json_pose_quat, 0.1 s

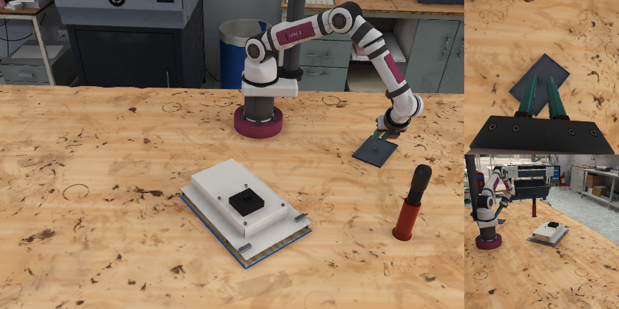R 146 377 59, -58 0 -81, 0 100 0, 19. Camera 1276 -46 815, -80 -3 -60, -4 100 0
{"arm": {"position": [0.146, 0.377, 0.059], "rotation": [0.306, 0.001, -0.952, 0.000], "gripper": 0.019}}

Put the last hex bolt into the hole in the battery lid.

{"arm": {"position": [0.149, 0.376, 0.058], "rotation": [0.376, 0.001, -0.927, -0.001]}}
